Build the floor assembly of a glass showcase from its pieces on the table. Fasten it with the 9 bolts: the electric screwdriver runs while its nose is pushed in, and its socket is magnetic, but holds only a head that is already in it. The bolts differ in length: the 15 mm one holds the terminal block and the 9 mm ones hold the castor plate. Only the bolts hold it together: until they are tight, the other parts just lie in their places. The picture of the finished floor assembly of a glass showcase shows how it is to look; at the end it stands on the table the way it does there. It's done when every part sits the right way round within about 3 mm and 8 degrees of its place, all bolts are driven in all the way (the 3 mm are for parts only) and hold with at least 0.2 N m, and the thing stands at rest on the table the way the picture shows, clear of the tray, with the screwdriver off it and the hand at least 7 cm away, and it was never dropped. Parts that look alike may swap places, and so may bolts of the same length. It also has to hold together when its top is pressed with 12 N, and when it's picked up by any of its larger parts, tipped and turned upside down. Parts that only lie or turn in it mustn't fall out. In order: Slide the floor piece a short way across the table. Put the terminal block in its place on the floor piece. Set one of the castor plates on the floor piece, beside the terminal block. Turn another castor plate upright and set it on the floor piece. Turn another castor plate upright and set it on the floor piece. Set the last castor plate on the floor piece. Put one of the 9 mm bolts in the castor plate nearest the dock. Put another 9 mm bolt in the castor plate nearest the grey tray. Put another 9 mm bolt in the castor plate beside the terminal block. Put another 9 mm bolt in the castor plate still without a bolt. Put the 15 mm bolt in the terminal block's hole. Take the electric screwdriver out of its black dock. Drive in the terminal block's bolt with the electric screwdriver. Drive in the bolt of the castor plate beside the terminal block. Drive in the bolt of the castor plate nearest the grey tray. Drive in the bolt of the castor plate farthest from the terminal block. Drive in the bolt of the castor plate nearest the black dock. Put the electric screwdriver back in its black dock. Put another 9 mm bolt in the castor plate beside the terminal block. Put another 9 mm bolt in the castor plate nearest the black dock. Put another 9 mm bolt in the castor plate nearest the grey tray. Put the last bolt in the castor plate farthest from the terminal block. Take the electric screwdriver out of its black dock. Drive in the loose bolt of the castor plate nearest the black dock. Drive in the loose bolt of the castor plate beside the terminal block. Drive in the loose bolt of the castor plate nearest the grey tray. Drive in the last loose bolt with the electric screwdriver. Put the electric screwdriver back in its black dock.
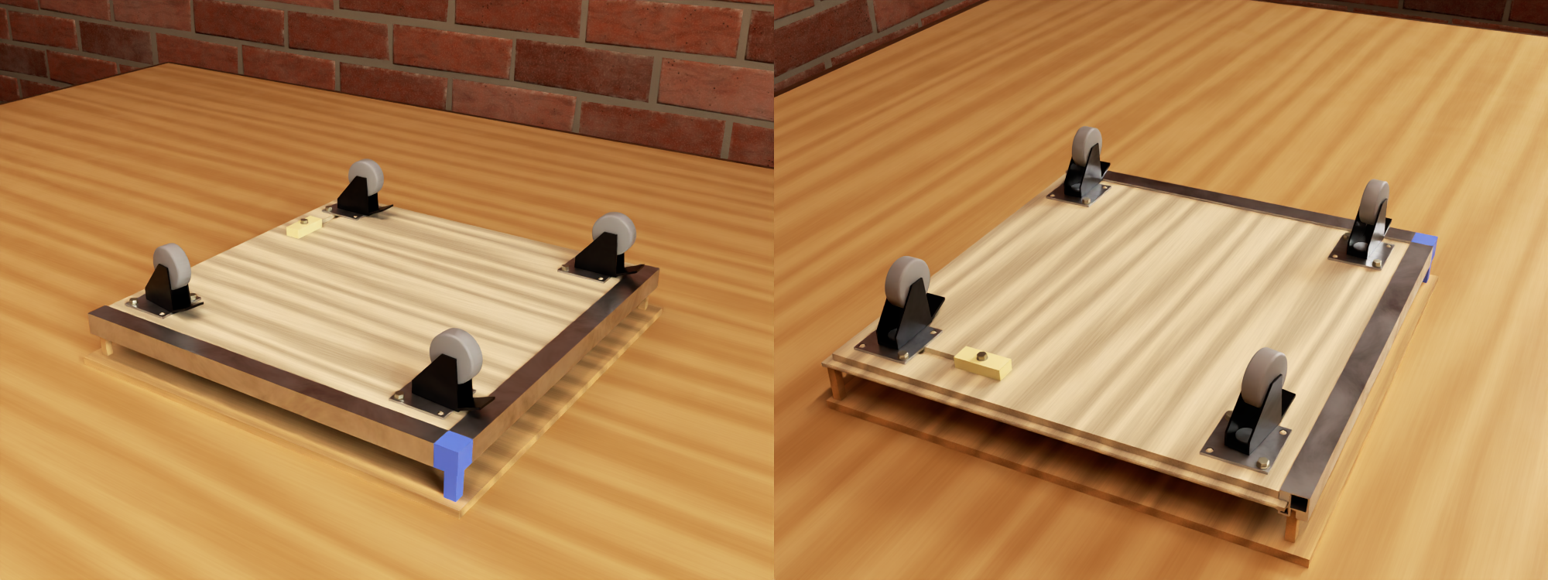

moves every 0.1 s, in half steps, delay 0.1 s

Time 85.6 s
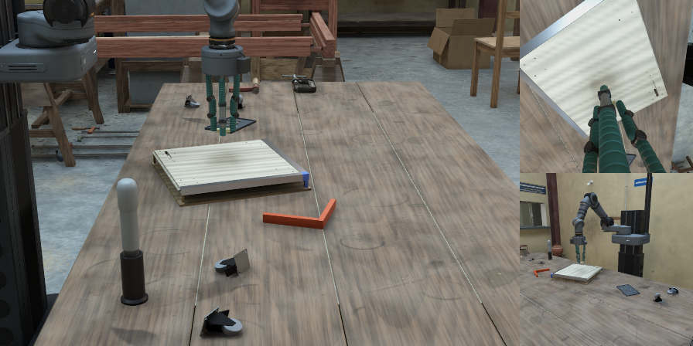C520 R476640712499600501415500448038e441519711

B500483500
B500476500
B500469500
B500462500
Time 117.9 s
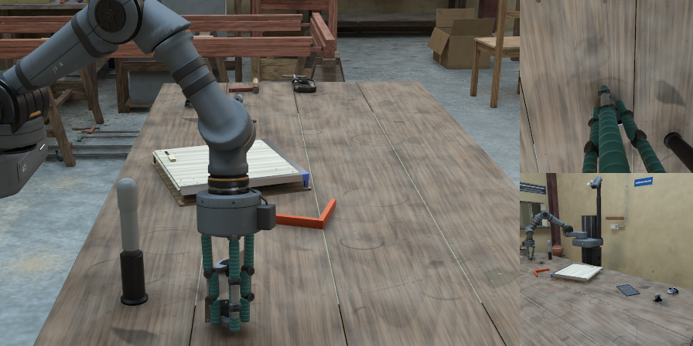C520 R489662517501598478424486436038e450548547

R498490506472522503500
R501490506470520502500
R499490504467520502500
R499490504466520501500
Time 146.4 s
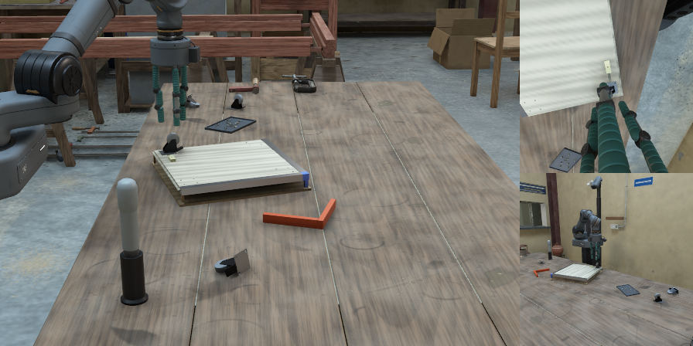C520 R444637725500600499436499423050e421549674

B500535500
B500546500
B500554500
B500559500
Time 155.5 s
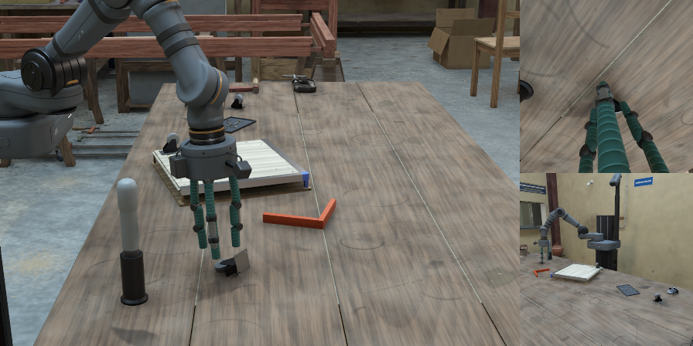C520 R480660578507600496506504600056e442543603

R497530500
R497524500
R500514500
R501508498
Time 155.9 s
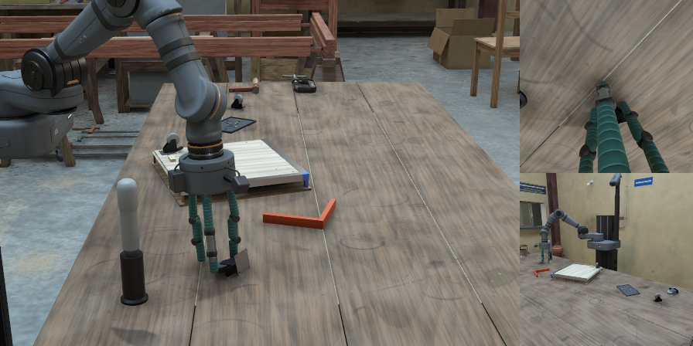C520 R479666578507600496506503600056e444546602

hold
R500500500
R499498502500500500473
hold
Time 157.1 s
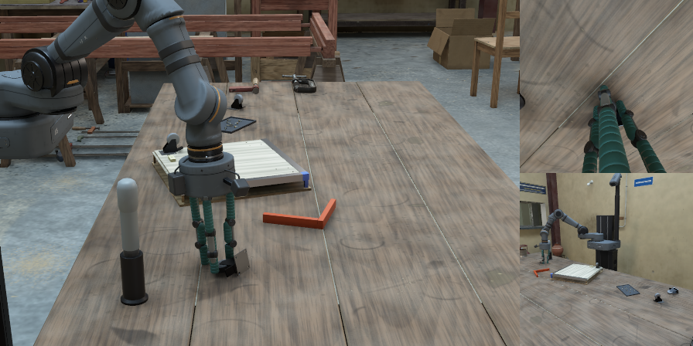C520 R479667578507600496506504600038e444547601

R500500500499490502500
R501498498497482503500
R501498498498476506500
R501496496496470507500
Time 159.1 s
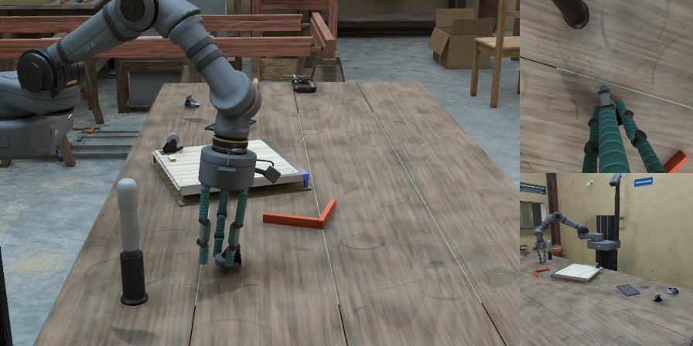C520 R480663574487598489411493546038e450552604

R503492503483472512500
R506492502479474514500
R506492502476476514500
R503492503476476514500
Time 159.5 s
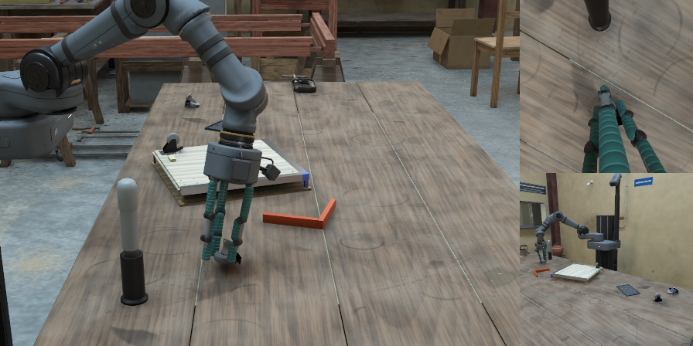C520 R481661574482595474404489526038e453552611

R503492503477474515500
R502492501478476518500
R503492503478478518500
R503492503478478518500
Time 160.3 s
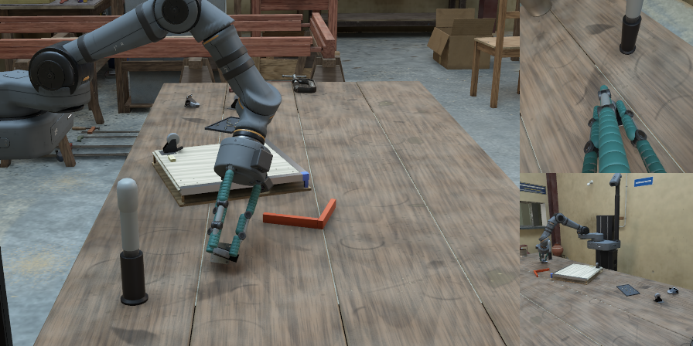C520 R482658575477573436405468499038e463557628

R501500506468484510500
R503500505467484509500
R503500505470484509500
R501500506472486509500
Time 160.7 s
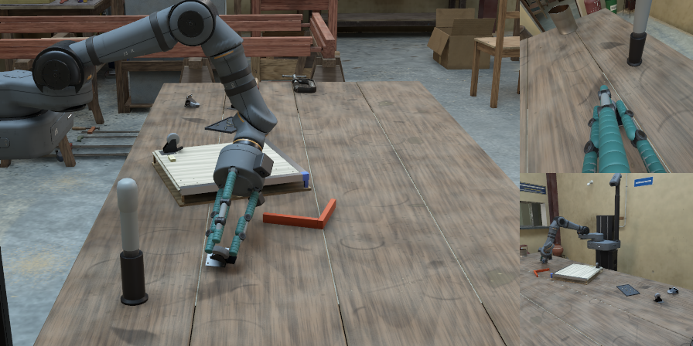C520 R482657576480554418409459495038e468566638

R499500504477490507500
R500500503482494503500
R500502500489496504500
R500502500496498502500
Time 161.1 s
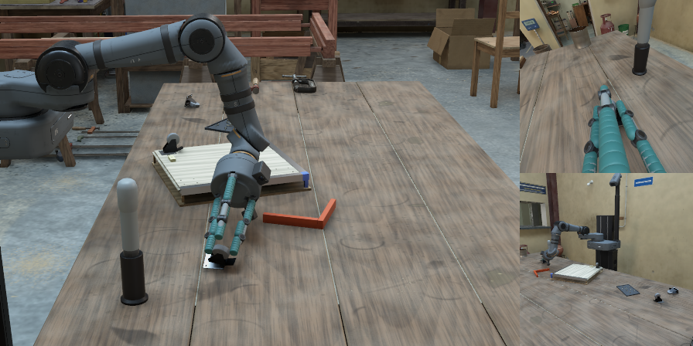C520 R482657576485538409411454495038e471575644

hold
R500500500500500500500
hold
hold
R500502500
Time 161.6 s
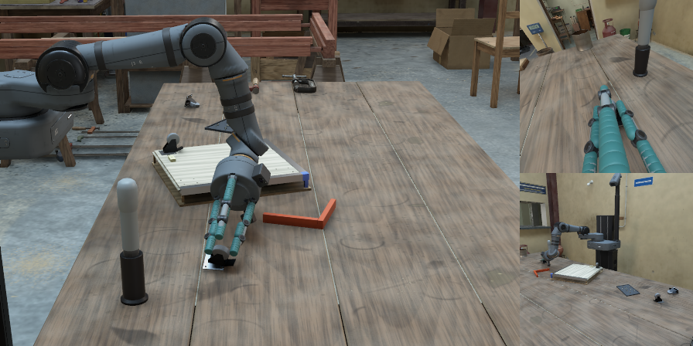C520 R482658576486536408412453495038e471576644

R500504500
R499504502
R500506503
R501506508
R501504514504500501500
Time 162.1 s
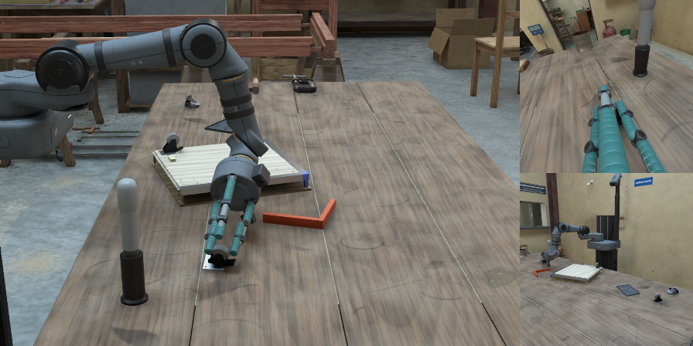C520 R482658577486535407412453496038e471577645

R503506515
R503506515504500501500
R503506518506500499500
R503506518
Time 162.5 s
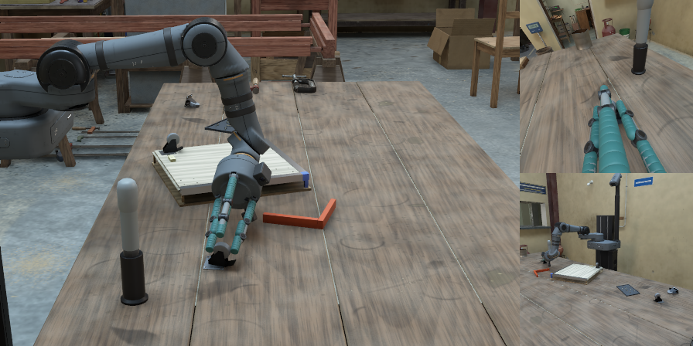C520 R482658580485536408412453495038e471576647

R503504513504500498500
hold
R500502503501500498500
hold
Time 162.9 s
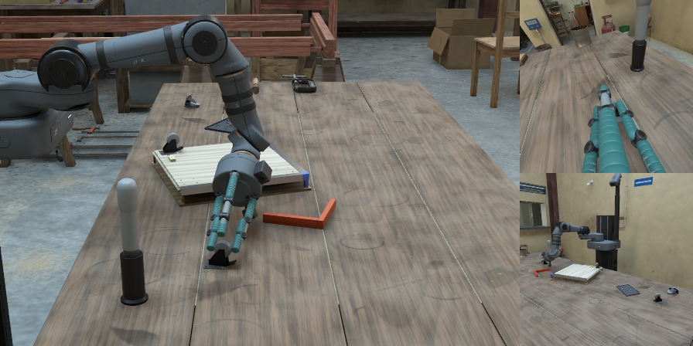C520 R483658582486538409412453494038e471576648

Re493500496
R500502503501500498518
hold
hold
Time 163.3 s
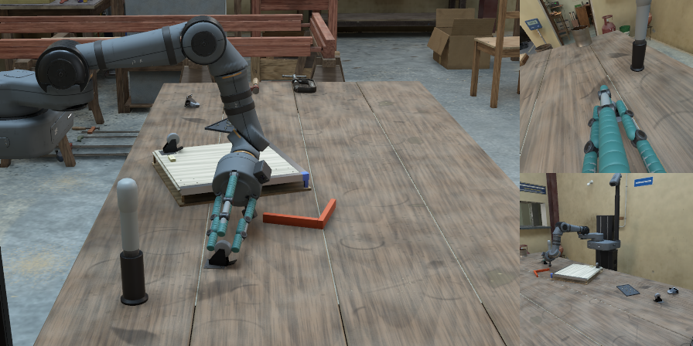C520 R483658582486538409412453494039e470576648

hold
hold
hold
R500500500503500500500
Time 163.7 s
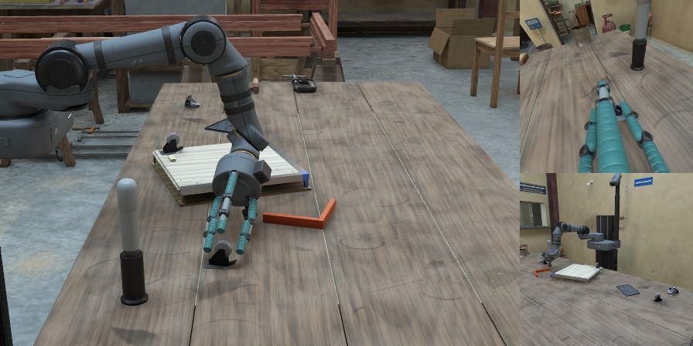C520 R483659582486539409412454493056e470576648

R500500500506500499500
R500500497513502497500
R500500497522502495500
R500500497529502493500
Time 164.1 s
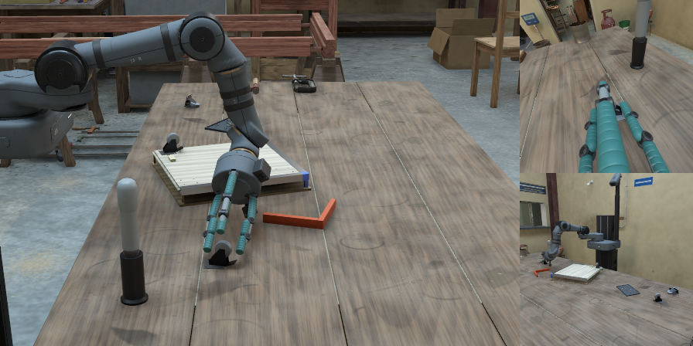C520 R483659582486543411411455492056e469573646

R498502496533502491500
R498504496536502491500
R499502494538504492500
R498502493538504492500
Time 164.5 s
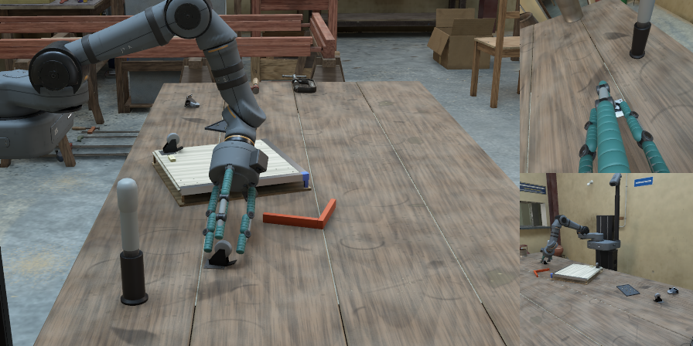C520 R483659582488561422409462484056e464559638

R498502493538504492500
R498502493539504493500
R498502493539504493500
R498504493539504493500
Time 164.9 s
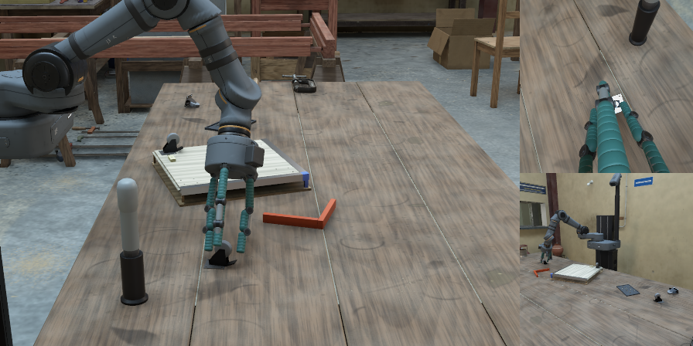C520 R482659581491581442406474478056e456549626

R498504493539506493500
R499504492538506492500
R499504492538504492500
R498504493536504493500
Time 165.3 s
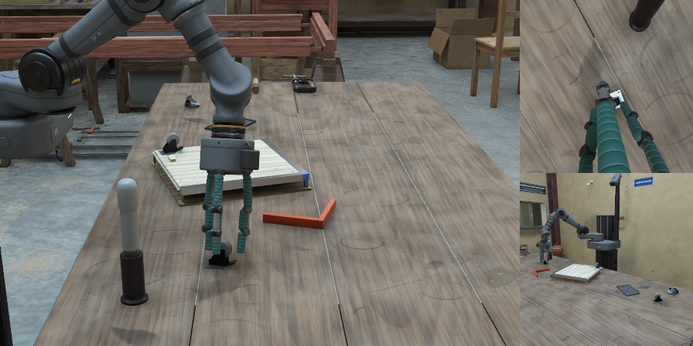C520 R482660579495596472404488475056e449545614

R498504496535504495500
R500504497528502497500
R500504497518502497500
R499504502513502497500
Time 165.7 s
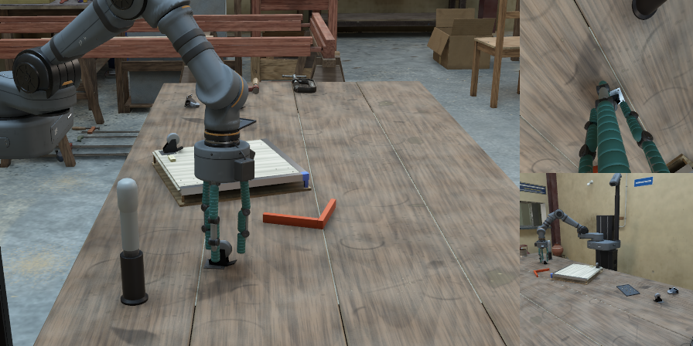C520 R482661578498600495403497476056e445547603

hold
R500500500
hold
hold
hold
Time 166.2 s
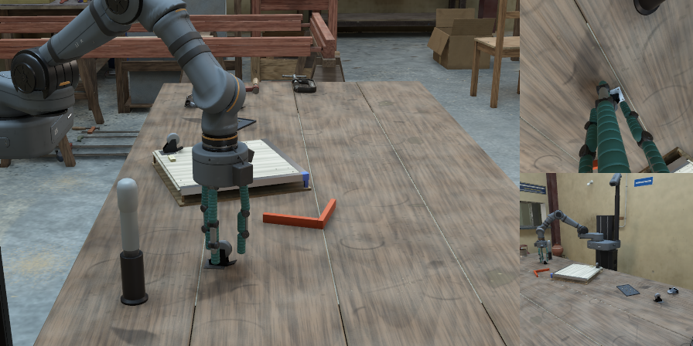C520 R482661578500600501403500477056e444548600

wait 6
R498502499500498500500
R496504499500496500473
R496504499
hold
hold
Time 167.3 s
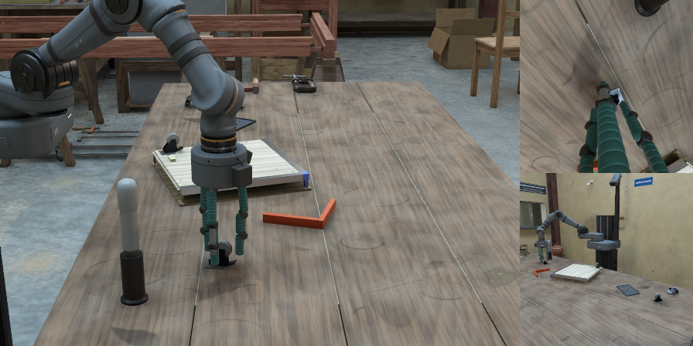C520 R482662578500600501403500475051e444548600

hold
hold
hold
hold
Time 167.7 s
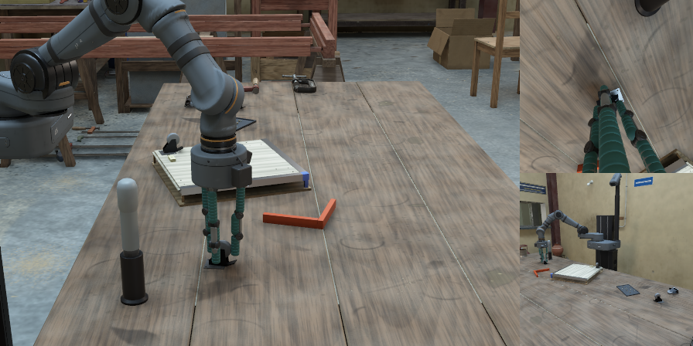C520 R482662578500600501403500475038e444549600

hold
R500498500
R500494500
R500480500
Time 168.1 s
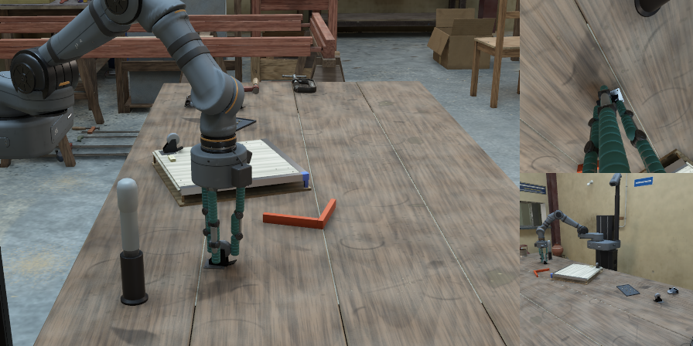C520 R482662578500600501403500475037e444548600

R499464502
R499444502
R499426502
R498418499
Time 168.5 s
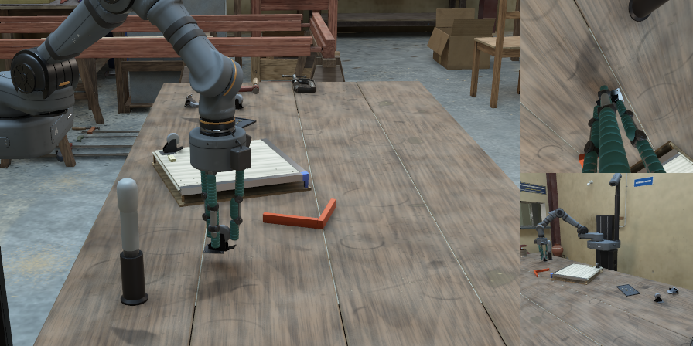C520 R482652578500600501403500475037e441544601

R501420498
R501438498
R501460498
R500478500
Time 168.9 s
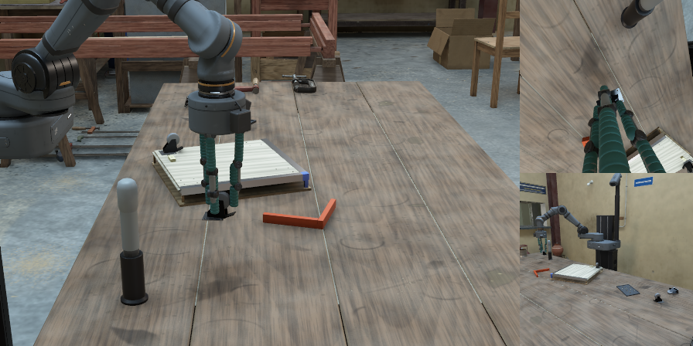C520 R482636578500600501403500475037e436537605

hold
hold
hold
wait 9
B500504500
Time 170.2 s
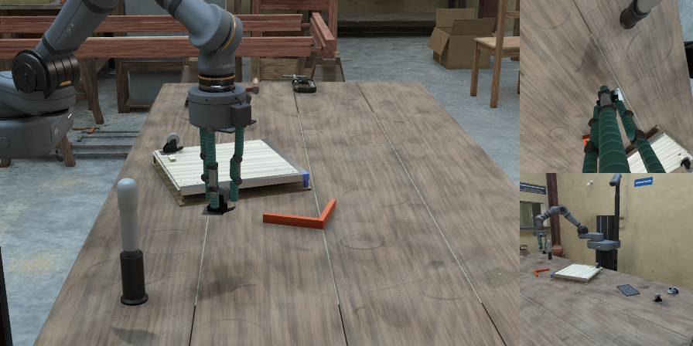C520 R482634578500600501403500475037e435537605

B500513500
B500526500
B500537500
B501547501
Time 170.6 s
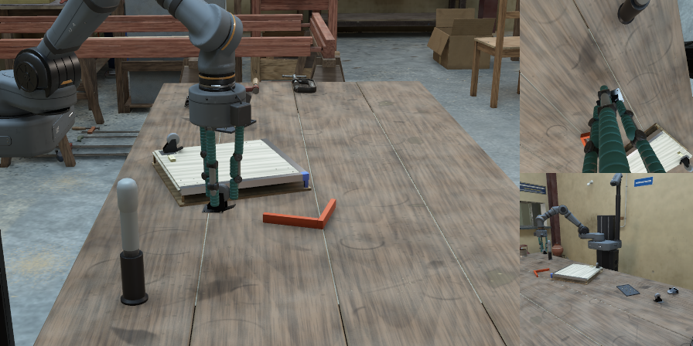C520 R481635583500600502403500475037e435537610

B501555501
R502500501 B500560500
B500563500
B500563501
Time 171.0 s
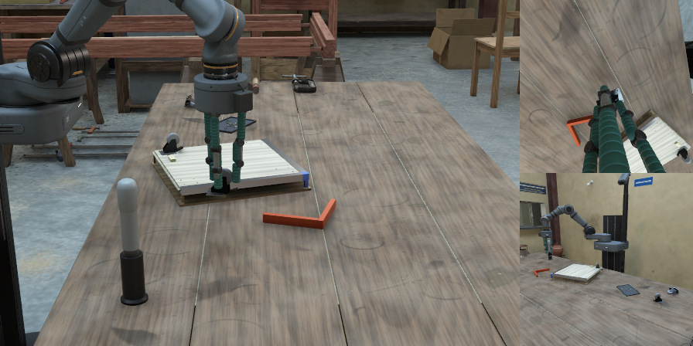C520 R482635603500600501403500475037e435537634

B500561501
B500557500
B500550500
B500542501
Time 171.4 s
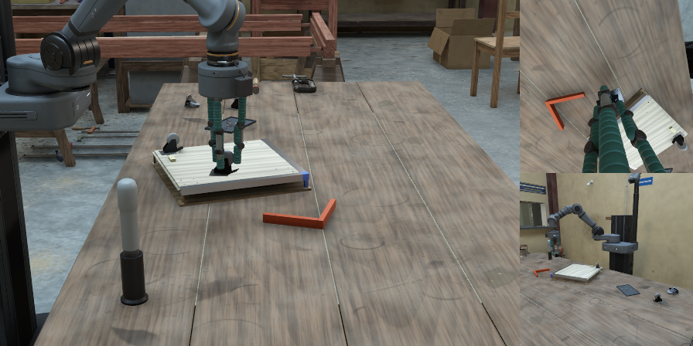C520 R481634635500600501403500475037e435537662

B500532501
B500520500
B500508500
hold
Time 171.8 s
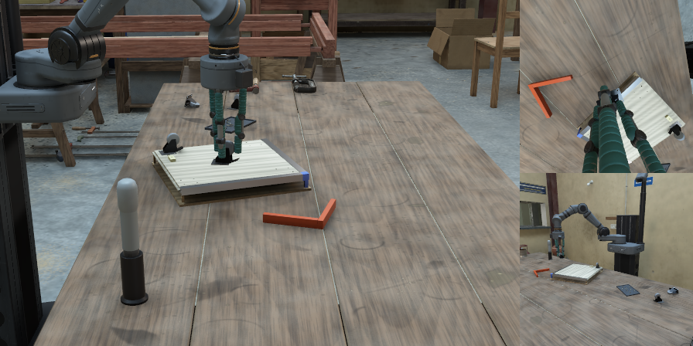C520 R481634650500600500403500475037e434537677

hold
hold
hold
hold
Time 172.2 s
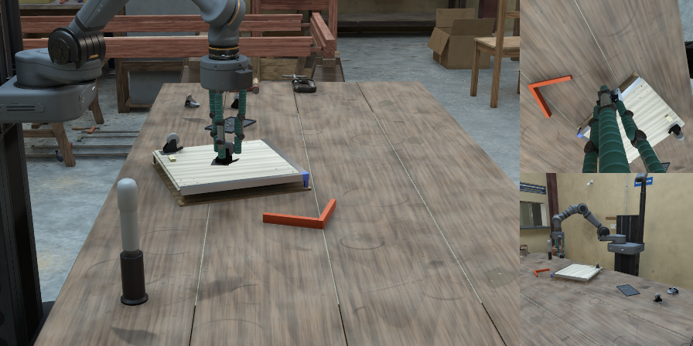C520 R481634649500600501403500475037e434537676

hold
hold
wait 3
R496500505500498500500
R490498510500492500500
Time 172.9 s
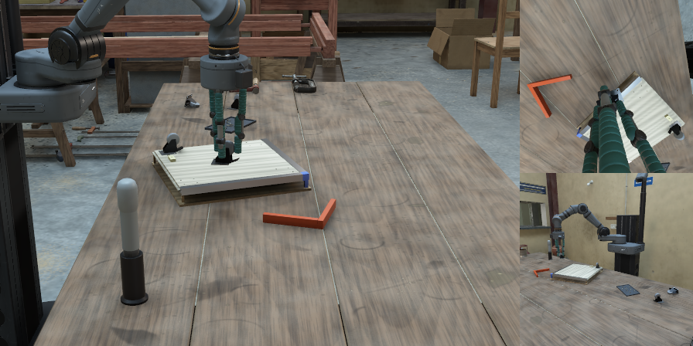C520 R481634650500600501403500474037e434537677

R479496519500484500500
R469496532500478500500
R460498542500472500500
R452500549502466501500
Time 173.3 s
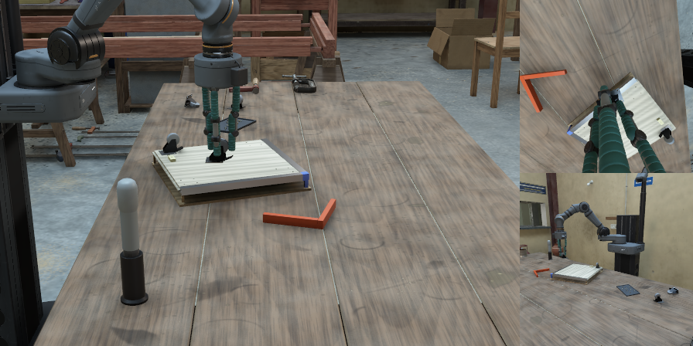C520 R478634653500600501406500466037e431533680

R451506548502466501500
R456518539502470501500
R468528530502478501500
R482538522502486501500
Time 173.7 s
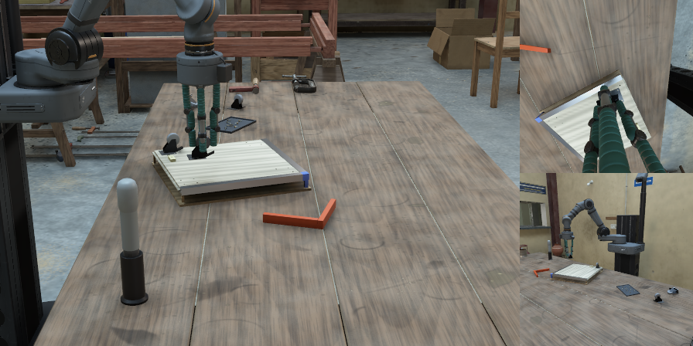C520 R466636664500600500419500442037e423527685

R491540514
R498538506
R499528502
R500518500
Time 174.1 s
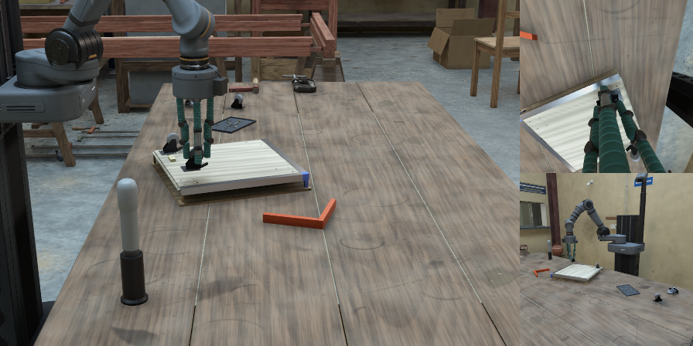C520 R464644667500600501422500437037e426529684

R500508500
hold
hold
hold
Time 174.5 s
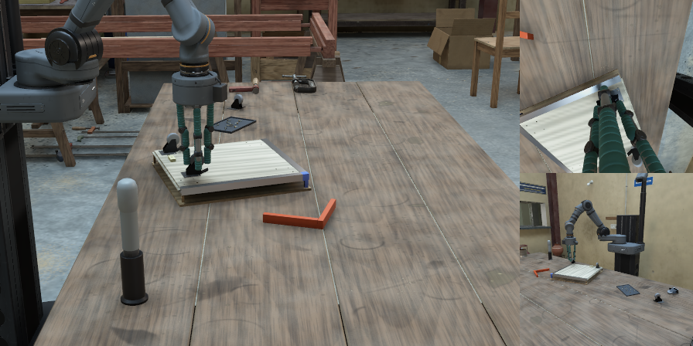C520 R464647667500600501422500437037e427530683

hold
hold
R500500500500498500500
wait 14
R499502502
R497506500
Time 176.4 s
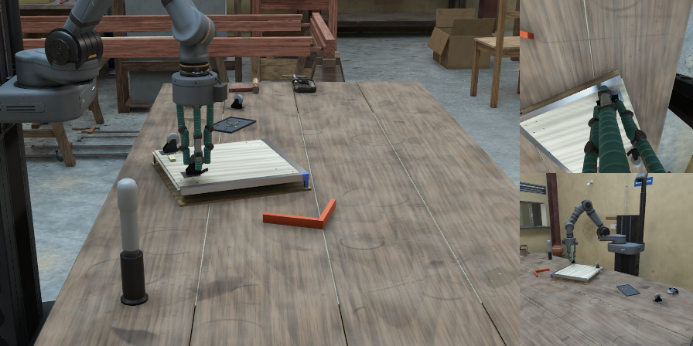C520 R464647667500600501423500437037e427530683

R496508502500502500500
R496510505
R496510505
R497510503
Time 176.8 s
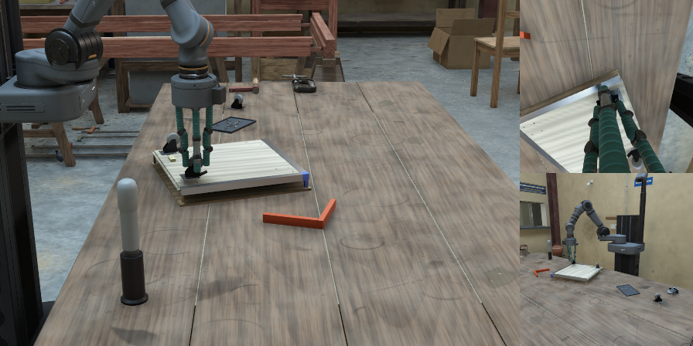C520 R463649667500600501422500437037e428530683

R499510502
R499510502
R500508500
R500506500
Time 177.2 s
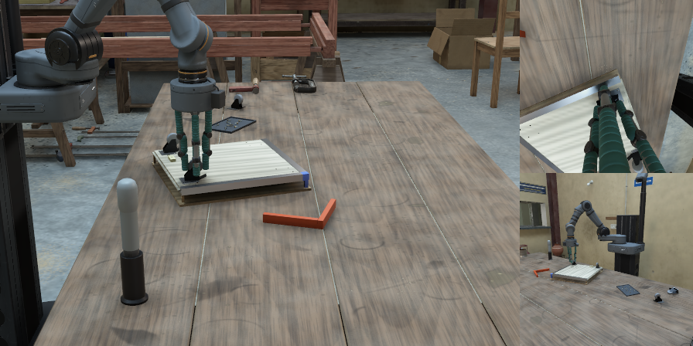C520 R462651668500600501422500437037e429531683

R500504500
R500500500
hold
hold
hold
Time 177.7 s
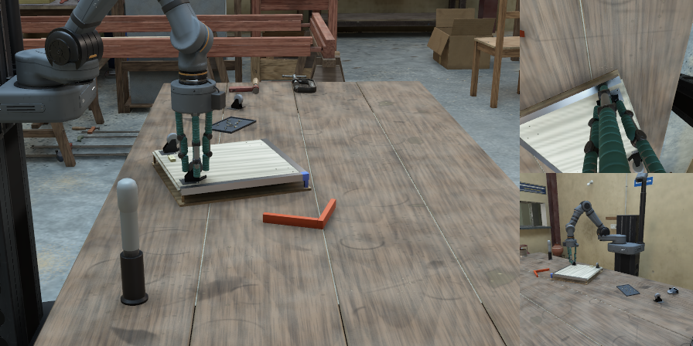C520 R462652668500600501422500437037e429531683

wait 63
R500500500500500500515
R500500500500500500512
hold
hold
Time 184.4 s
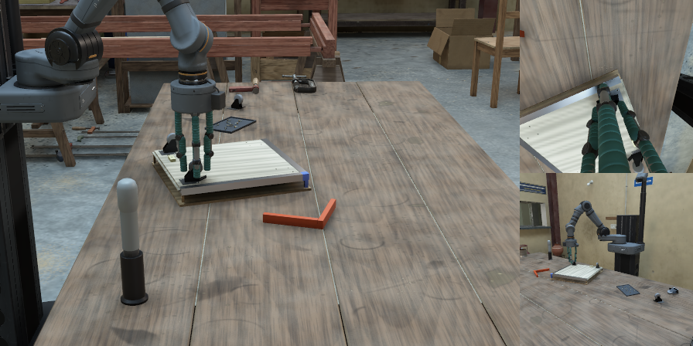C520 R462652668500600501422500437050e429531683

hold
hold
R500498500
R500492500
R500484500
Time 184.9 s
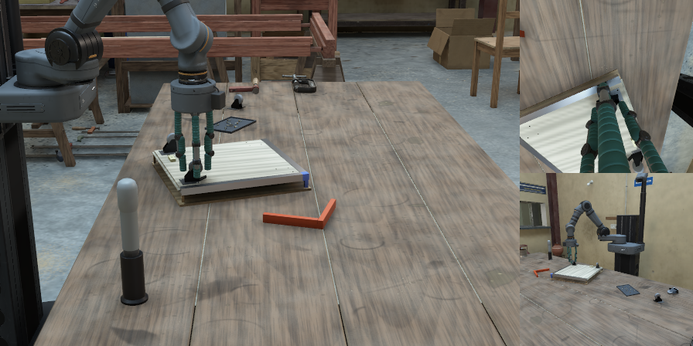C520 R462651668500600501422500437050e429531683

R500470500
R500456500
R502440501
R502428501
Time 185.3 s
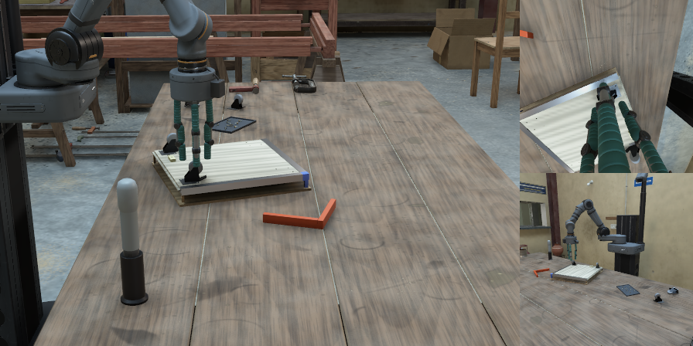C520 R462643668500600501422500437050e425528685

R500416500
R498408499
R498408499
R498416499
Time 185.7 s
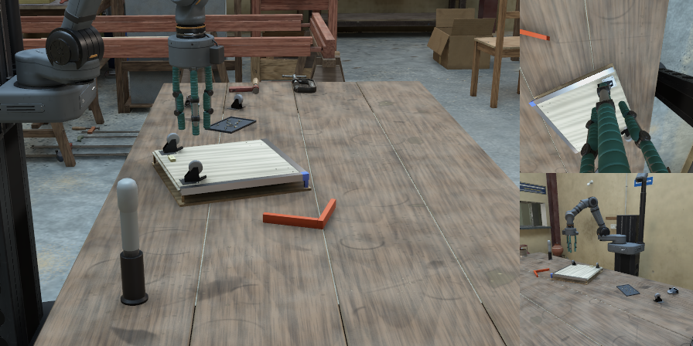C520 R463624668501600501422501437050e416523689

R500430497
R500446497
R500464500
R500478500
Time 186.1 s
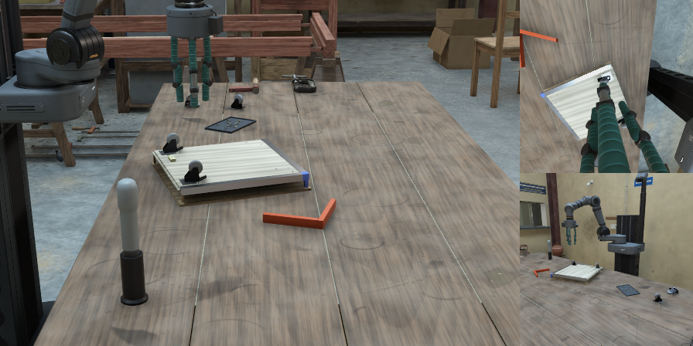C520 R462610668500600501422501437050e411520692

hold
R501498498
hold
hold
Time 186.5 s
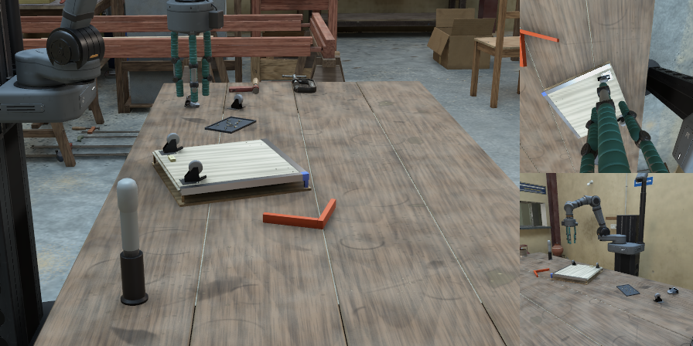C520 R463608668500600501422501437050e410520692

hold
B501508500
B501522500
B500537500
B500548500
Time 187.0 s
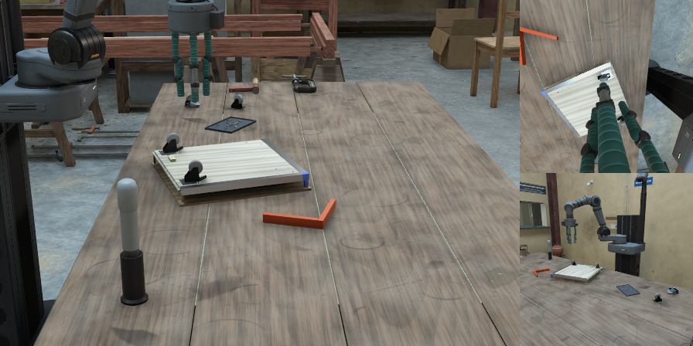C520 R463608671500600502422501437050e411520696

B500553500
B500552500
B500545500
B501534500
